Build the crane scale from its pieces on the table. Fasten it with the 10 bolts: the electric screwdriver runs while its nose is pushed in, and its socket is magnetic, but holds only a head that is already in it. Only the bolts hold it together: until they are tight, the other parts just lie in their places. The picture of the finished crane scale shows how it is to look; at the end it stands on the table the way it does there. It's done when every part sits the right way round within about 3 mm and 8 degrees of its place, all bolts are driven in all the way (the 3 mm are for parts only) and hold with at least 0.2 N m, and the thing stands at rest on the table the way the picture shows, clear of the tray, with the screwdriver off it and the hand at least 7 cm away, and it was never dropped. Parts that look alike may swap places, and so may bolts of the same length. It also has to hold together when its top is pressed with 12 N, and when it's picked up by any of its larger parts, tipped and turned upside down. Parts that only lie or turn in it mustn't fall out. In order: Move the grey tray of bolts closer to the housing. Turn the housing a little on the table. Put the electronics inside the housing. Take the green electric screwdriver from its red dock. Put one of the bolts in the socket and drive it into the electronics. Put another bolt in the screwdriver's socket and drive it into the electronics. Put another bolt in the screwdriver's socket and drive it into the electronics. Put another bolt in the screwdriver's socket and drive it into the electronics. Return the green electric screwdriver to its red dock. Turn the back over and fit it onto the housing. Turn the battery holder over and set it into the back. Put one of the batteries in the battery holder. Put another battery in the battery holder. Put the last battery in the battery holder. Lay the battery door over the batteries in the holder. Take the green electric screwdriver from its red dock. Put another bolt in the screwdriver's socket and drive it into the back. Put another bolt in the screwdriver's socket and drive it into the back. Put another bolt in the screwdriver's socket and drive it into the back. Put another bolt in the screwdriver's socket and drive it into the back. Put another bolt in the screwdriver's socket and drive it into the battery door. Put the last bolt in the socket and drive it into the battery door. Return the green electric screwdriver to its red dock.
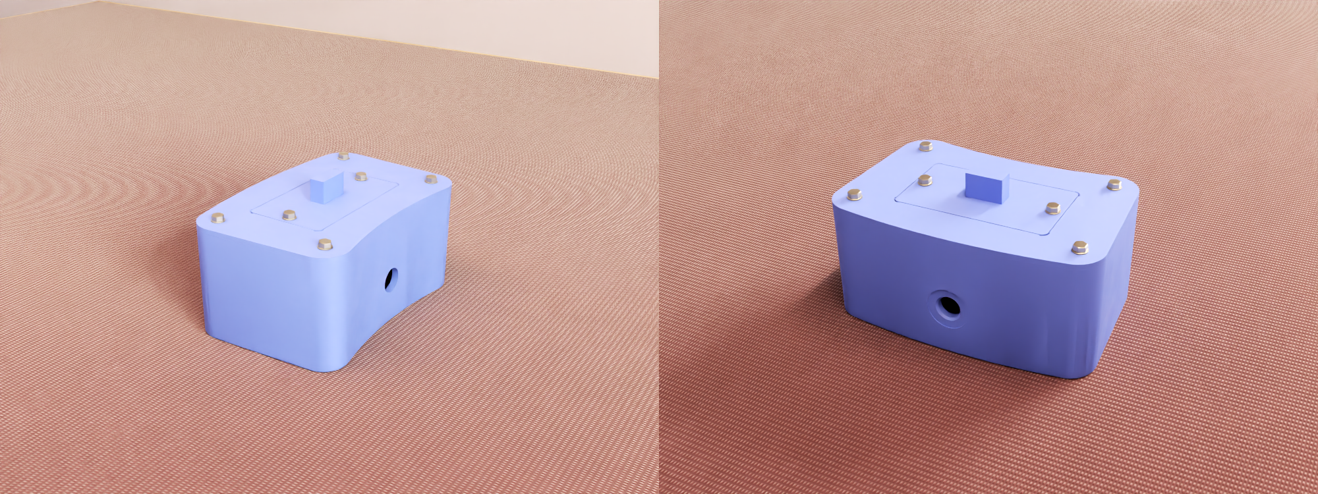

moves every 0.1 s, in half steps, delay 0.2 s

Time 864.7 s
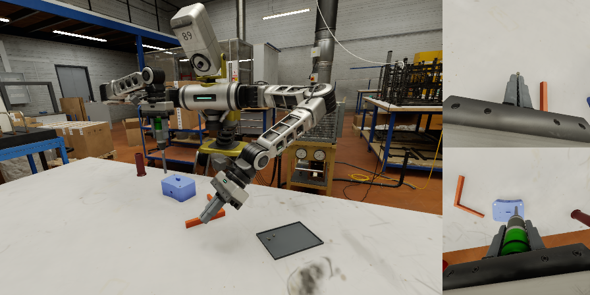C516 R449540436500600499409500541034e392498473 L486580371429567479469497595002e583516417

R579488454 L483502585496554526500
R581490451 L478500591499554528500
R580490452 L478502594504556529500
R568492460 L481502594508556528500
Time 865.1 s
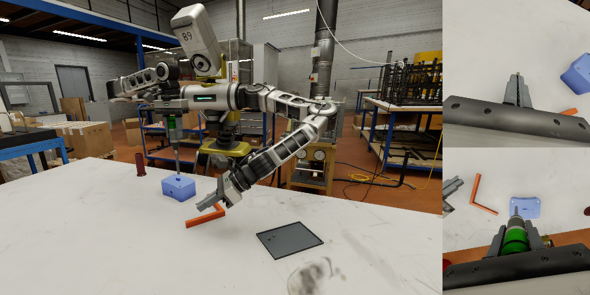C516 R465537426499600500409500542034e408495463 L482581388414551507506497600002e585528422

R549492473 L485500592509556526500
R526494485 L490500589509554526500
R509494492 L494500579509546523500
L495500556507534516500
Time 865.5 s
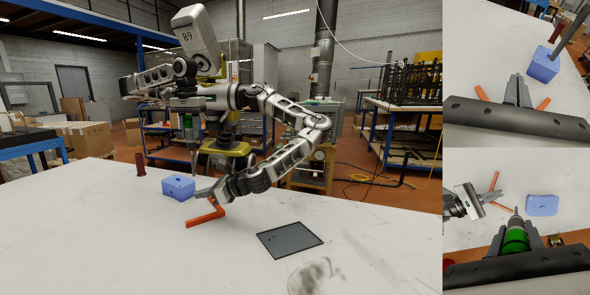C516 R478536419499600499409500542034e419494458 L479581408416532544546497589002e579538421

L496502536504522508500
L499502517502510504500
hold
hold
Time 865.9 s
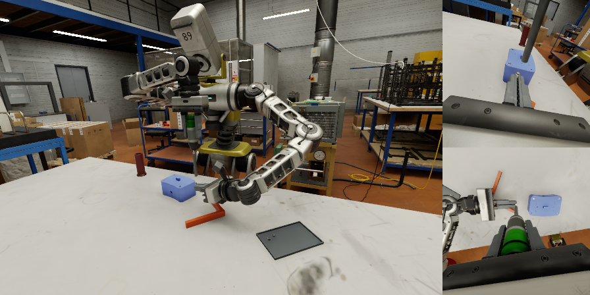C516 R479536418500600499409500542034e420494458 L478581419426521563565500576002e574542421

L500500500498500499500
hold
hold
hold
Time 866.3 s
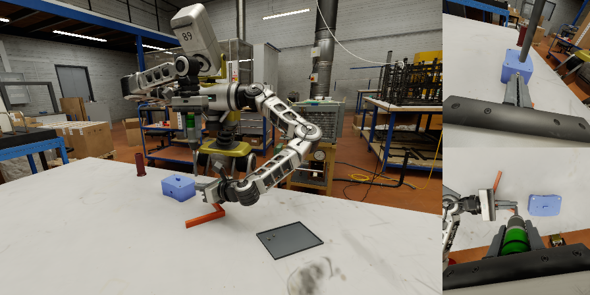C516 R479536418500600499409500542034e420494458 L478581419426521564565500576002e574542421

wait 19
R500500500500504500500
R499502502500512500500
R499506502500524500500
R497512500500536500500
